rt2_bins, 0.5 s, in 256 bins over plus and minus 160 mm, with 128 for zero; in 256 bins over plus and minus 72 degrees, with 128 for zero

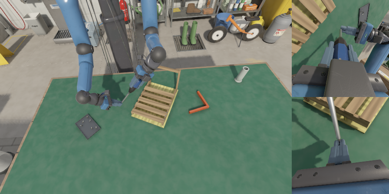R 480 -139 59, 0 72 -69, 100 0 0, 2. L 481 -21 186, -2 -63 -77, 0 -77 63, 34. Base. Camera 1006 -95 802, -56 14 -81, 33 94 -6

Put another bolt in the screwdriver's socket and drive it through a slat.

0 128 128 128 128 128 129 243 128 123 123 128 128 128 190 128 128 128
